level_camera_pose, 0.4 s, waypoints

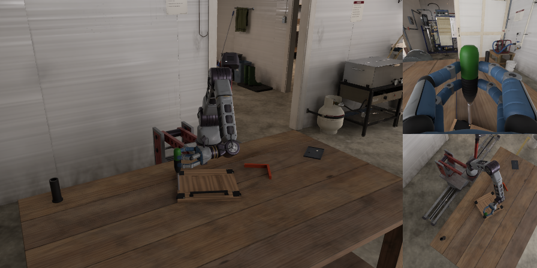R -105 687 1365, -94 3 -34, -34 -2 94, 24, tips 19 -19 146, 18 20 146, -18 20 145, -18 -20 145. Base. Camera 881, 0 38 92, 100 0 0
R474672591406503466466498594024t500500500i500500500m500500500r500500500 B500500500

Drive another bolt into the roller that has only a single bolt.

R474674591406503466466498594009t500531484i500458475m500460478r500540476
